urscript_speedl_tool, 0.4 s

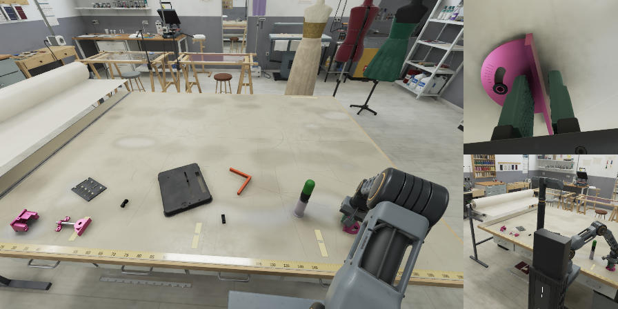R 493 720 424, -3 100 0, -81 -3 58, 19. Base. Camera 1502, 0 64 77, 100 0 0

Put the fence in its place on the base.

speedl(in_tool([0.000, 0.000, 0.000, 0.00, 0.00, 0.00]), a=5)
rq_move(255)
set_base([0.000, 0.000, 0.000])
